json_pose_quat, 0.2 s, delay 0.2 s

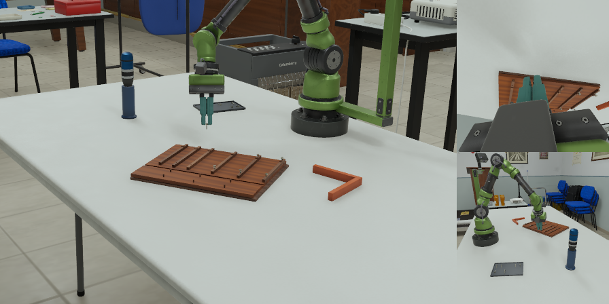R 373 -45 75, 18 29 -94, -84 54 0, 6. Camera 1341 1396 598, -55 -76 -33, -81 58 2
{"arm": {"position": [0.373, -0.045, 0.075], "rotation": [0.150, -0.472, 0.865, 0.084], "gripper": 0.006}}

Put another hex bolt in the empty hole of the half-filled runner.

{"arm": {"position": [0.378, -0.007, 0.075], "rotation": [0.180, -0.582, 0.782, 0.136], "gripper": 0.000}}
